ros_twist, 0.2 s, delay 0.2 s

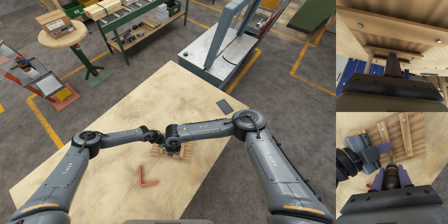R 318 -23 155, 0 0 -100, -30 -95 0, 35. L 373 -33 47, -13 -64 -76, 98 -19 0, 0. Base. Head 0 64. Camera 222 0 929, 44 0 -90, 0 -100 0

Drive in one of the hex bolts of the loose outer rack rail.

right_twist: {linear: {x: 0.005, y: -0.007, z: 0.054}, angular: {x: 0.00, y: 0.00, z: 0.00}}
right_gripper: {position: 0.000}
left_twist: {linear: {x: 0.000, y: 0.000, z: 0.000}, angular: {x: 0.00, y: 0.00, z: 0.00}}
left_gripper: {position: 0.000}
cmd_vel: {linear: {x: 0.000, y: 0.000}, angular: {z: 0.00}}
head: {pan: 0.00, tilt: 0.00}
